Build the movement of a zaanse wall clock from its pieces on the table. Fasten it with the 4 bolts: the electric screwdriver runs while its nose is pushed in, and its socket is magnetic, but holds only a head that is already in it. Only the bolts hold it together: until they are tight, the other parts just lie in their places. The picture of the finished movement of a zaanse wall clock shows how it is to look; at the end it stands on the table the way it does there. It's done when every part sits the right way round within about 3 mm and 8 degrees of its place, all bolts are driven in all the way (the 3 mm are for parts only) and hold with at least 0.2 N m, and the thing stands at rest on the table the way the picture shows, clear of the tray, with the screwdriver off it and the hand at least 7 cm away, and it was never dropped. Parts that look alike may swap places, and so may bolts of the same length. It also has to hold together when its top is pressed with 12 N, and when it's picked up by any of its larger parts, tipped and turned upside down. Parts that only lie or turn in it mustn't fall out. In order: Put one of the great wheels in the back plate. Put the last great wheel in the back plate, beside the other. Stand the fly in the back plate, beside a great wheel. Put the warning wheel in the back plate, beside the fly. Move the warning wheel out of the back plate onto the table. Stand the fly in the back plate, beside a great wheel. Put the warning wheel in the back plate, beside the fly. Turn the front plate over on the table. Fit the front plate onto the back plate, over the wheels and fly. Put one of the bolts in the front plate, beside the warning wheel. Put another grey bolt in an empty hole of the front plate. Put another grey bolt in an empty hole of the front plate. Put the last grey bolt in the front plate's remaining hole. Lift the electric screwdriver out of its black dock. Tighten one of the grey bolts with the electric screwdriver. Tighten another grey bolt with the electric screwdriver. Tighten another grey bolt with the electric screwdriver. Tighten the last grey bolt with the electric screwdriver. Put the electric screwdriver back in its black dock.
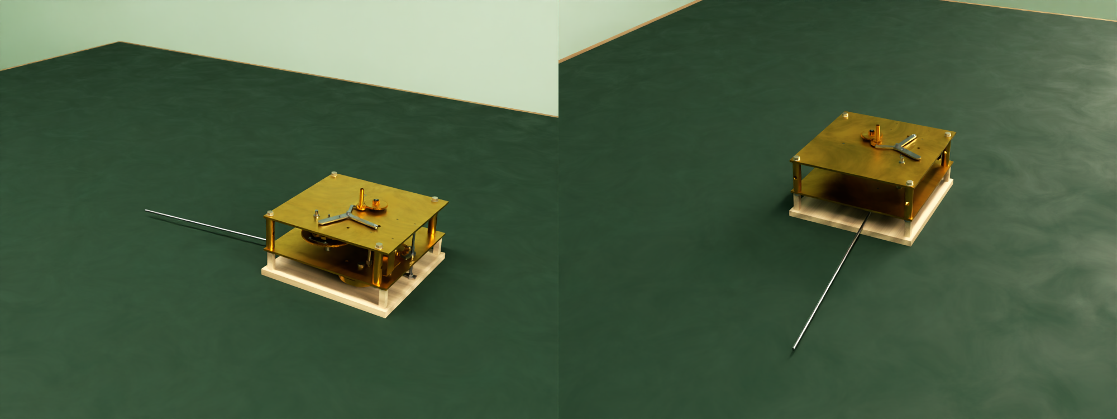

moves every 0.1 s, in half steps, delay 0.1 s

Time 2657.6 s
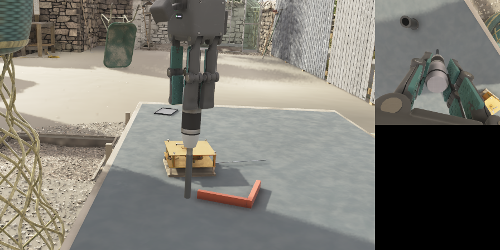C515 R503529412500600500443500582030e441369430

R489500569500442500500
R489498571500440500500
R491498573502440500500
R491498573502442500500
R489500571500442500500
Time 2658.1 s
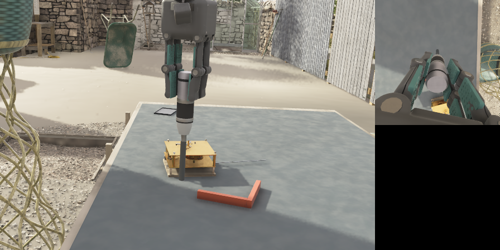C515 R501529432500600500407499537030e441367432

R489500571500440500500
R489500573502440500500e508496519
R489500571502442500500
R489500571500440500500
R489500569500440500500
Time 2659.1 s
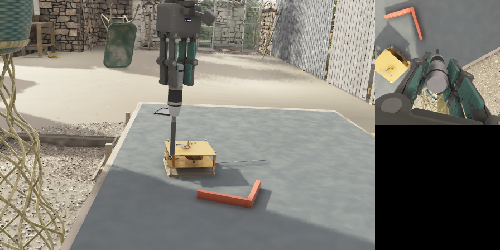C515 R495531471500600500429500430030e447366443

R491500569502442500500
R489500569502442500500
R489500569500440500500
R489500569500440500500
R491500571500442500500
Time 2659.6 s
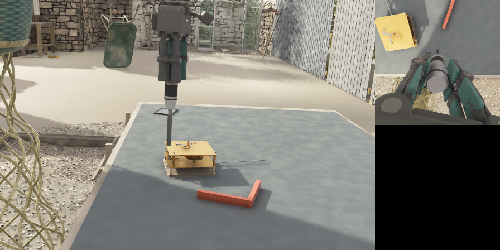C515 R492531492500600499484499401030e453369449

R491500569502442500500
R491502565502444502500
R492506555502452500500
R495516545500462500500
R495526531500476500500
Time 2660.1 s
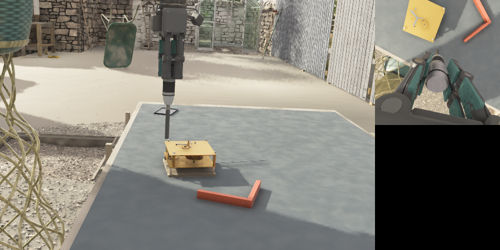C515 R490533507500600500529500404030e457372453

R497530514500488500500
R496526504
R498518500
R498510500500500500500
hold
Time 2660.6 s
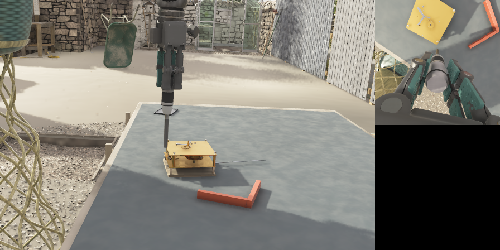C515 R490540510500600500537500407030e462377459

hold
hold
hold
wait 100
R502500502
R507500505
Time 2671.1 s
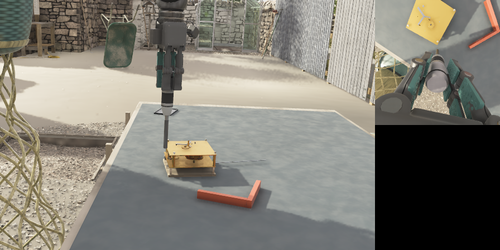C515 R490540511500600500538500407030e463377459

R509502507
R507502507
R507502507500500498500
R507500507
R507500507
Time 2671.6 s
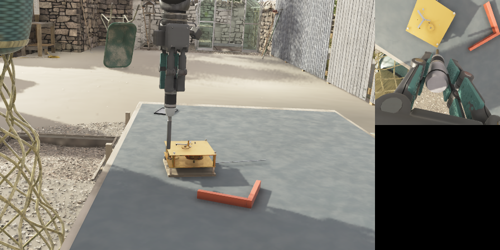C515 R492541512500600500538500407030e464379460

R509502507502500500500
R509502507
R507502507
R507504507
R507504505
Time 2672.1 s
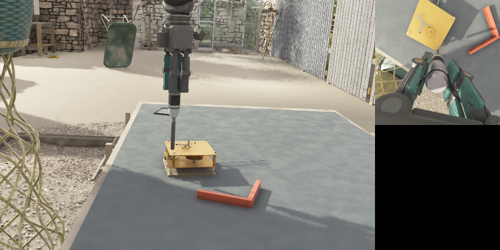C515 R494542514500600501538500407030e465380461

R502504504
R500504500
R500504500
R500502502
R500502502
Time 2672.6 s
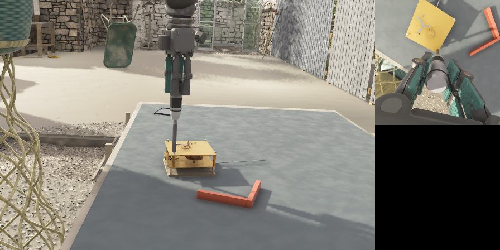C515 R495544514500600501538500407030e467382462

R500502500
R500502500
R498504500
R498506500
hold
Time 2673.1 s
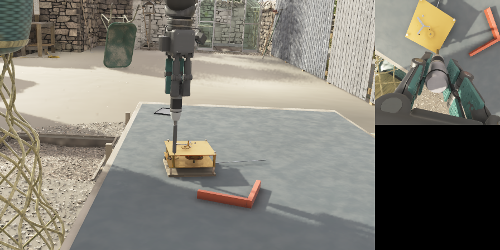C515 R495545515501600501538500407030e467382462

R500506500
R498508500
R498508500
hold
R502506500500500500500
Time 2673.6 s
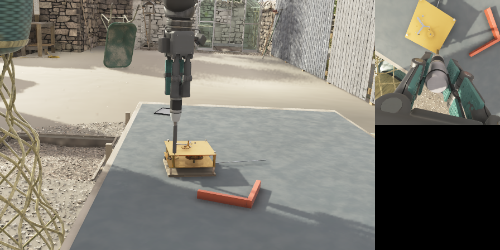C515 R495545515501600501538500407030e467382463

R500506498
R500506498e502506500
hold
R500506500
hold
